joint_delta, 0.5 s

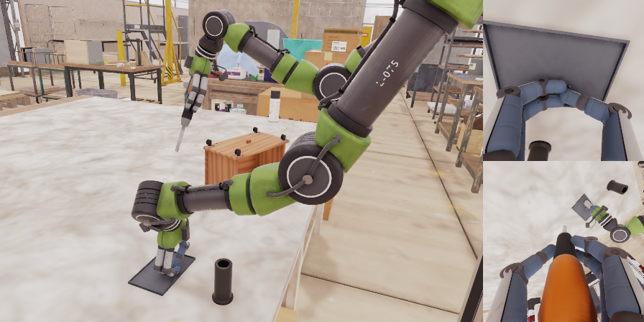R joints -17 41 78 -8 -89 -122, 705 21 357, -1 44 -90, -82 51 27, 20, tips 0 -18 145, 12 19 146, -12 18 146. L joints 12 20 54 42 -78 78, 566 251 1, 0 -1 -100, 19 -98 1, 0, tips 0 5 127, 12 -5 129, -12 -5 129. Torso joints 716. Base. Camera 69 776 565, 48 -80 -35, -85 -53 4

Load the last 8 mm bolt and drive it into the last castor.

R500501501500498500486t500520491i500483493m500483493 L500498503500498501500t500498500i500502500m500503499 B500500500
